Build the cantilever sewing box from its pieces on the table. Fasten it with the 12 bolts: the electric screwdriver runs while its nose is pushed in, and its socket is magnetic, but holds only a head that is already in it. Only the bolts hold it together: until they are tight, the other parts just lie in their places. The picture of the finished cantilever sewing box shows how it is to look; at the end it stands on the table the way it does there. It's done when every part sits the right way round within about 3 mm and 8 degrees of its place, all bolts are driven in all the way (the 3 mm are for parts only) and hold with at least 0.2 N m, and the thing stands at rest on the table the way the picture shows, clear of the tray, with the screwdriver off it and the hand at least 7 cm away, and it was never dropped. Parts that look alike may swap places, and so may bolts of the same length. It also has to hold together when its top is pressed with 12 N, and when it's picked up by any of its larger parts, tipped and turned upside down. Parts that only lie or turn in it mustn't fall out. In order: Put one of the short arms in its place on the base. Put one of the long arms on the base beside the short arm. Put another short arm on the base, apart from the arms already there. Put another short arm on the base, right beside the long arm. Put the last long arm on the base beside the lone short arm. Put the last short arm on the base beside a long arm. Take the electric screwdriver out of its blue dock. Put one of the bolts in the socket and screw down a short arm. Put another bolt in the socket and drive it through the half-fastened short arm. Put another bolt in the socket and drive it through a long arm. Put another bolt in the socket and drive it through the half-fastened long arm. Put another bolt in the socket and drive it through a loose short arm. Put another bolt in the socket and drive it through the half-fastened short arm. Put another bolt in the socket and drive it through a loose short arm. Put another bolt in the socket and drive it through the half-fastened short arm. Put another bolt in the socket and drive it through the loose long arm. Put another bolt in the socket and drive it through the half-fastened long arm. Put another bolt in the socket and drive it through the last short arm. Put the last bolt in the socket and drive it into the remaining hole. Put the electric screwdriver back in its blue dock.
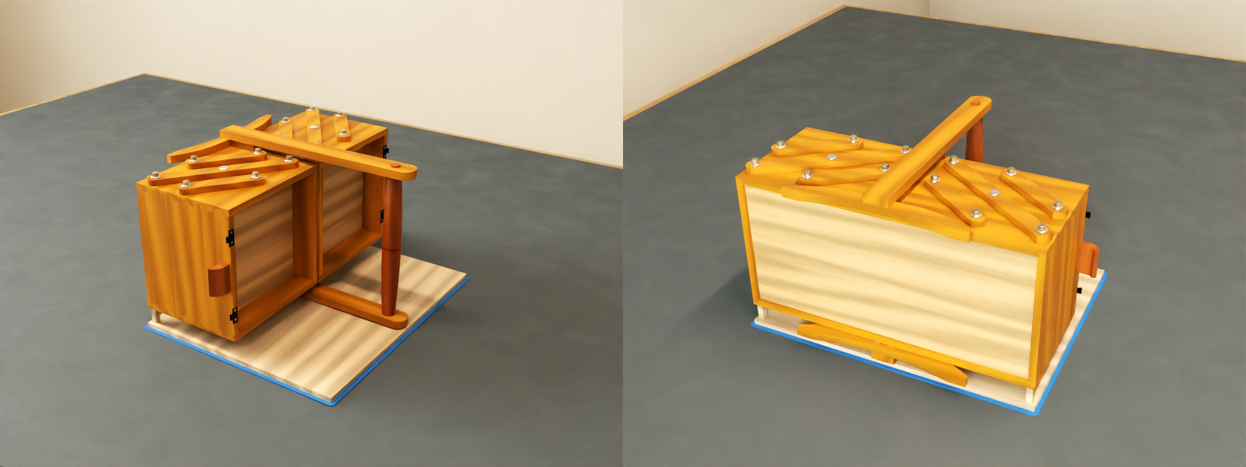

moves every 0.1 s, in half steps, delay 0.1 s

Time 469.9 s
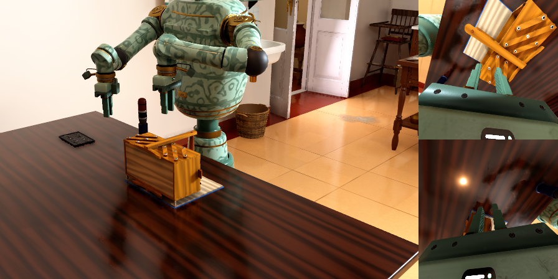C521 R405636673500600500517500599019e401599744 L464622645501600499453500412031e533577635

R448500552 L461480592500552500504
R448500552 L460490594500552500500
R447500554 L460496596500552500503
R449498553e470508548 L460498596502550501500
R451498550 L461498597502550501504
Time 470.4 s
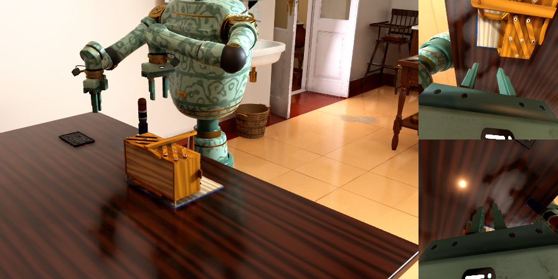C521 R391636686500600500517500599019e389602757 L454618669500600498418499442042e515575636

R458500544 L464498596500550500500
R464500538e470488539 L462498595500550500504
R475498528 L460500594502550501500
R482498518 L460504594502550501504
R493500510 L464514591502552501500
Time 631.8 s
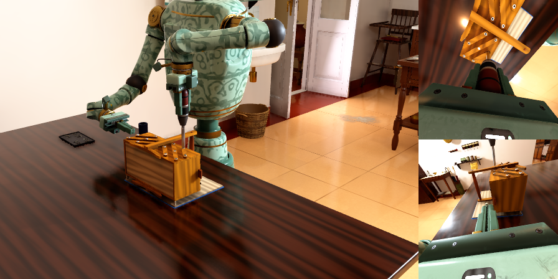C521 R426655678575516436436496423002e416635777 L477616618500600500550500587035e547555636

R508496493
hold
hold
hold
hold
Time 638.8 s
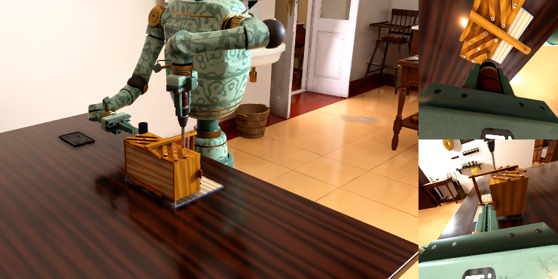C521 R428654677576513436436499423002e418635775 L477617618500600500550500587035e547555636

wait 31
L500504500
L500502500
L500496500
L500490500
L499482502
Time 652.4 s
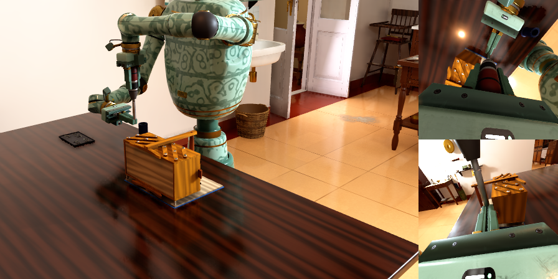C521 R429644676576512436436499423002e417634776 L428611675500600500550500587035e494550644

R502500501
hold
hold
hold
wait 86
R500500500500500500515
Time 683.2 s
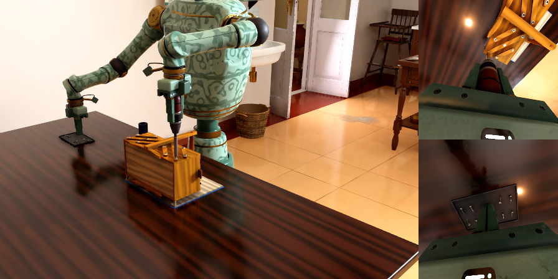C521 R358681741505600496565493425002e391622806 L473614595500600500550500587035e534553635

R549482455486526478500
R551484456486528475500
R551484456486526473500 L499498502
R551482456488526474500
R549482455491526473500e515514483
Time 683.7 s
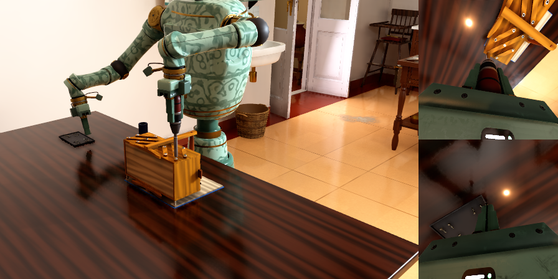C521 R370676730523596481542473414002e393624803 L473614595500600500550500587035e534554635

R552482454492526471500 L500500500
R550482458492524471500 L500502500
R550482458492524471500 L500504500
R548482457493524470500 L502508501
R549482455494522468500 L502510501
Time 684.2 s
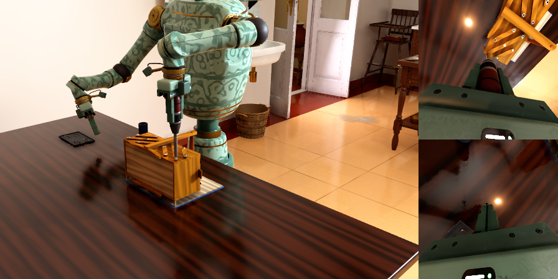C521 R383672718539586467513459410002e397627799 L473614595500600500550500587035e534554635

R549482455495520469500 L500510500
R549480455496520467500 L500510500
R548480457496520467500e523514480
R549478455497520465500
R549478455499520466500
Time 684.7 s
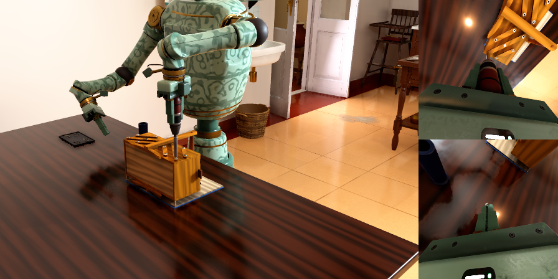C521 R395668707555570455483456412002e401630794 L473615595501600500550500587035e534554635

R549480455499518466500
R549480455500516464500
R548478457500514464500 L501508498
R548478457500514464500e531512473
R548480457501514462500
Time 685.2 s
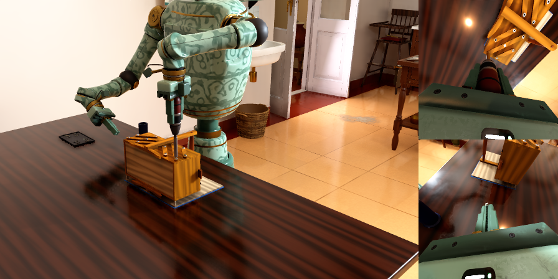C521 R408663695566551445457465417002e406632788 L473615595500600500550499587035e533554635

R548480457502512463500 L502508501
R546478456502510463500
R545478458502508463500 L500508500
R544478459502506463500
R537482465502506468500
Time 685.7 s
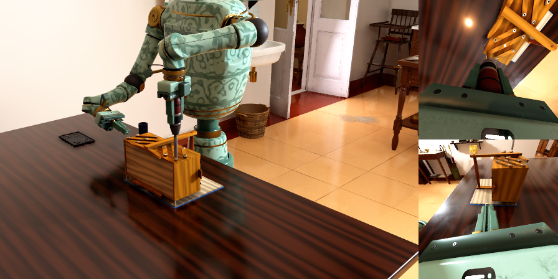C521 R421657684574528439440485421002e414634781 L473616595500600500550500587035e534554635

R530484470502506474500 L502508501
R521490479503504481500
R513492486501502489500
R505498494500502496500 L500508500
hold
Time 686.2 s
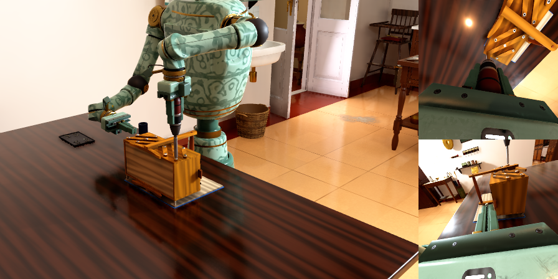C521 R428654677576513436436499424002e419635775 L473616595500600500550500587035e534554634

hold
L502508501
hold
hold
L500508500
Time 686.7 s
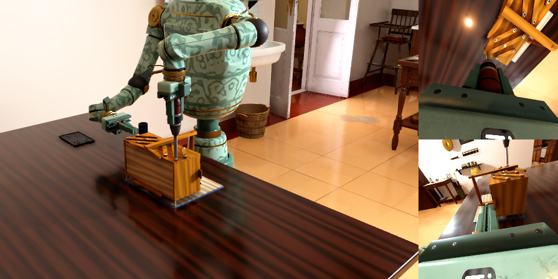C521 R428654677575513436435499424002e419635775 L473616595500600500550500587035e534554635

hold
hold
L502508501
hold
L501510498
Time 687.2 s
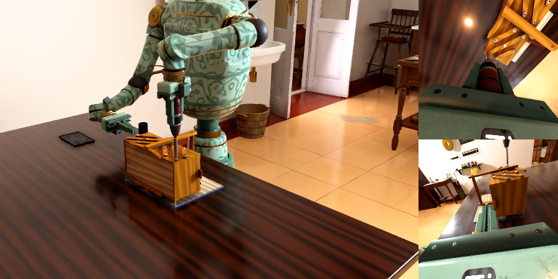C521 R428654677575513436435499424002e419635775 L473616595500600500550500587035e534554634

hold
L500508500
hold
hold
hold
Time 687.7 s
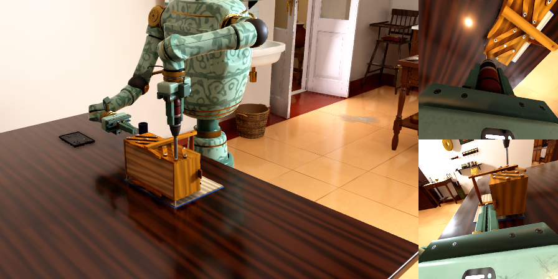C521 R428654677575513436435499424002e419635775 L473616595500600500550500587035e534554634

hold
L500508500
hold
L501508498
hold
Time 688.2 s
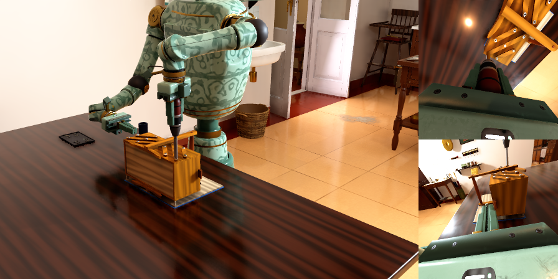C521 R428654677575513436435499424002e419635775 L473617595500600500550499587035e533554634

hold
L502508501
hold
hold
L500504500
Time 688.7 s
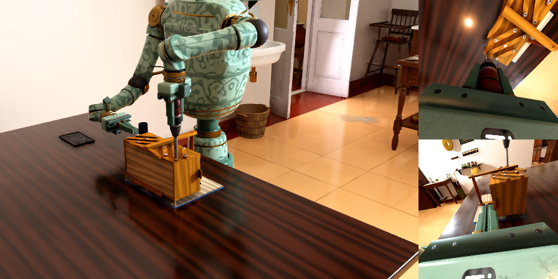C521 R428654677575513436435499424002e419635775 L473617595500600500550500587035e534555634

L500502500
L500498500
L502498501
L502502501
L502508501
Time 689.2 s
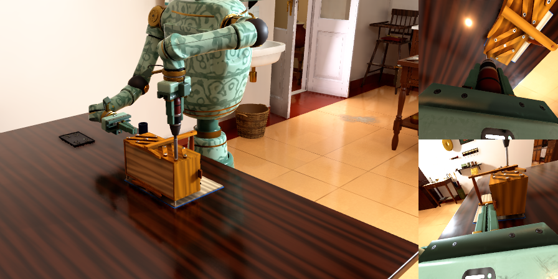C521 R428654677575513436435499424002e419635775 L473616595500600500550500587035e534554634

L500512500
L500512500
hold
hold
hold
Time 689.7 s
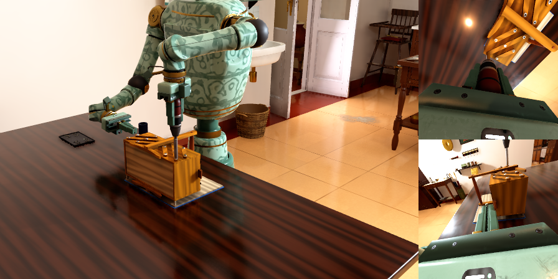C521 R428654677575513436435499424002e419635775 L473617595500600500550500587035e534555634

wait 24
L500506500
L500502500
L500496500
L500490500
L499482502
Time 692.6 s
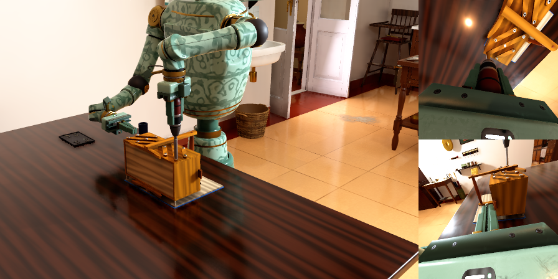C521 R428654677575513436435499424002e419635775 L473616595500600500550499587035e534554634

L496470509
L489460522
L481458538
L472460553
L461462570
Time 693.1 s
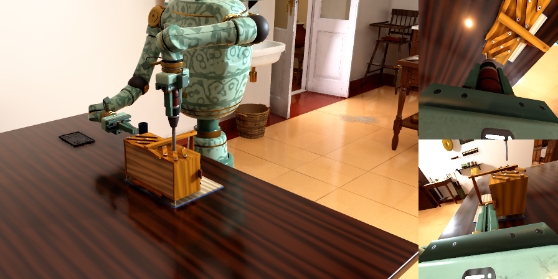C521 R428654677575513436435499424002e419635775 L470609599500600500550500587035e534551635

L456468581
L451472585
L450480589
L451488592
L451496594
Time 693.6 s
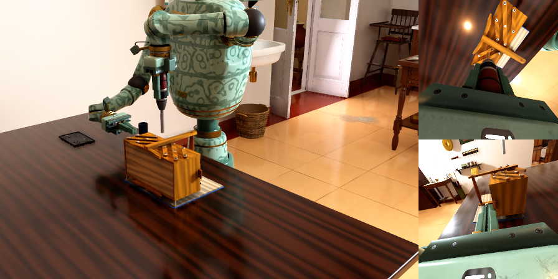C521 R428654677575513436435499424002e419635775 L459602619500600500550500587035e530547636

L449498595
L449498595
L450496593e446490509
Re504502497 L451498592
L451504592
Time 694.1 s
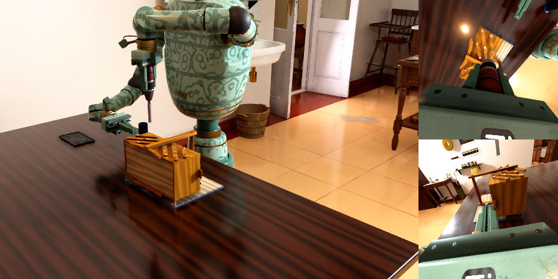C521 R428654677575513436435499424002e419635775 L446602643500600500550500587035e518545637

L451512590
L454526589
L456530581
L462532568
L471526555
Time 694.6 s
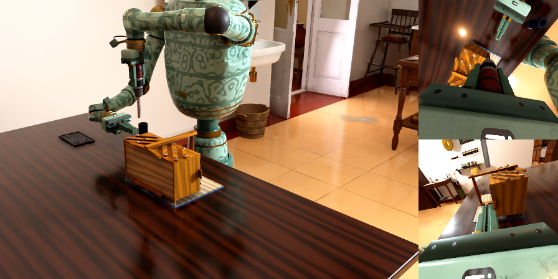C521 R428654677575513436435499424002e419635775 L433607666500600500550500587035e502547641

L479518539
L487508522
hold
L501500503
hold
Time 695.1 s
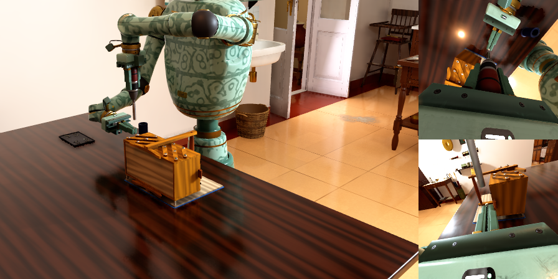C521 R428654677575513436435499424002e419635775 L428611675500600500550500587035e494549644

hold
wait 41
R500498500
R500496500
R503492499
R503486499
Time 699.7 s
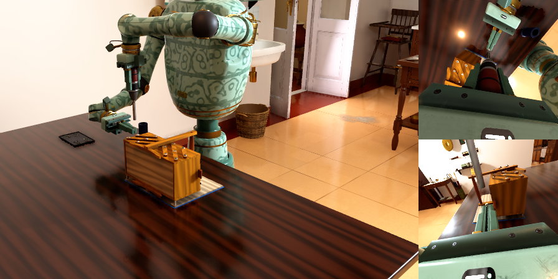C521 R428654677575513436435499424002e419635775 L429612675500600500550500587035e494550644

R505482498
R504480497
R505480498
R504480497
R505484498
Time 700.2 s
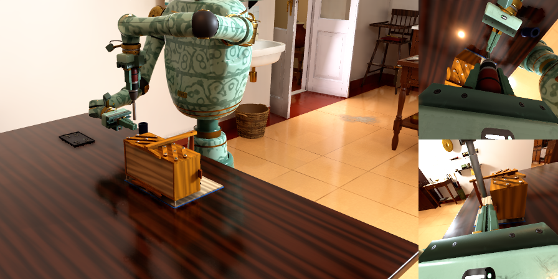C521 R429649676575513436435499424002e419635776 L429612675500600500550500587035e494550644

R503488499
R502490501
R500492500
R500492500
R499492502
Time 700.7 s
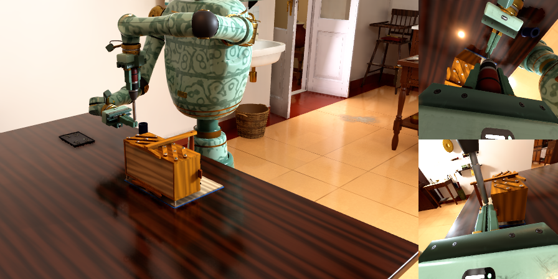C521 R429647676575513436435499424002e418635776 L429612675500600500550500587035e494550644

R501492503
R502494501
R502494501
R500492500
R499492502
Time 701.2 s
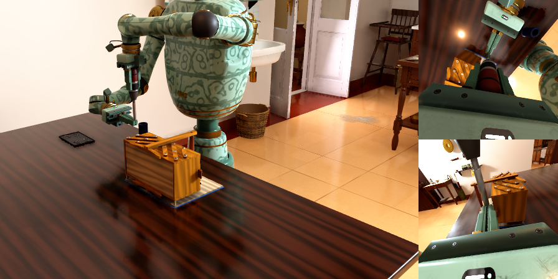C521 R429645676575513436435499424002e418635776 L429611675500600500550500587035e494550644

R500490500
R502490501
R502488501
R500490500
R500490500
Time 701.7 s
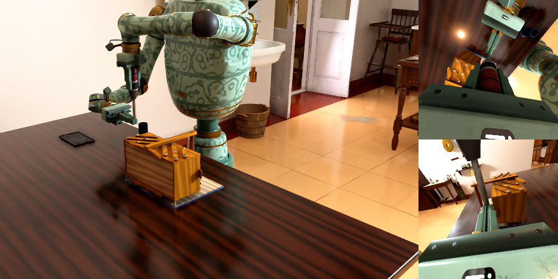C521 R429644676575514436435499424002e418635777 L429611675500600500550500587035e494549644

hold
R502494501
R502496501
R502498501
R502500501
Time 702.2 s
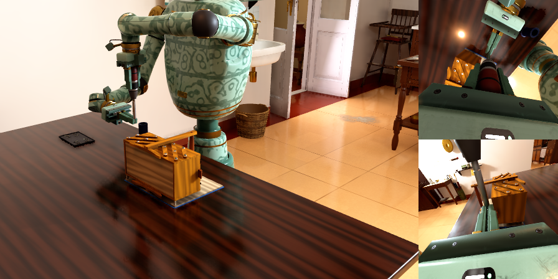C521 R429644676575513436435499424002e417635776 L428611675500600500550500587035e494549644

R502502501
R502502501
R502502501
hold
hold
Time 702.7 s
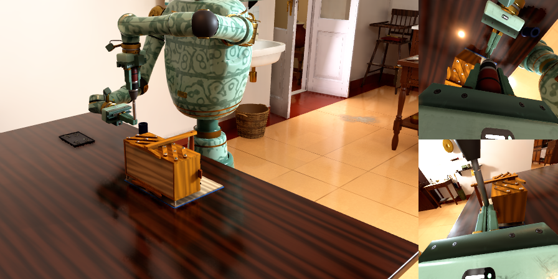C521 R429645676575513436435499424001e418635776 L429611675500600500550500587035e494549644

hold
hold
hold
hold
hold
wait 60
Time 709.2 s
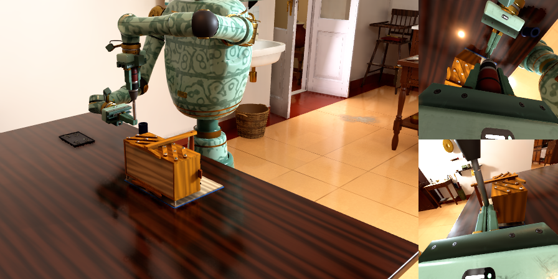C521 R429645676575513436435499424001e418635776 L429611675500600500550500587035e494549644

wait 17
R502500501500500500515
hold
hold
hold
R499500502 L500494500
R496500505 L500490500
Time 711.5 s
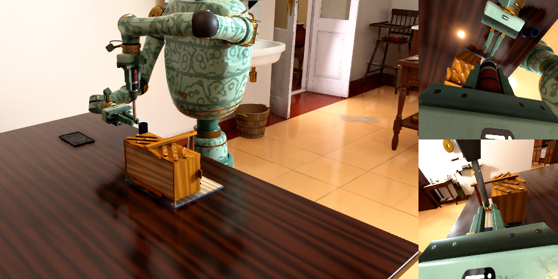C521 R429645676575513436435499424016e418635776 L429612675500600500550500587035e494550644

R492502507 L502486501
R488504512 L504480502
R486508515496498505500 L507472495
R481510520492496512500 L514462485
R478512523488496521500 L525456472
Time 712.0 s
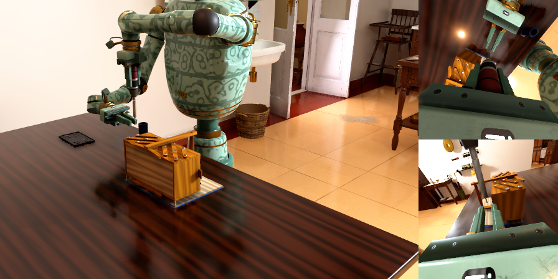C521 R427646678576513436436498424016e417635778 L429608674500600500550500587035e495548644

R477512524481494531500e494502513 L537452456
R479512525476492540500 L548456443
R477512524473490545500 L557464434
R477514524472486548500 L562474428
R477514524470484548500 L567486424
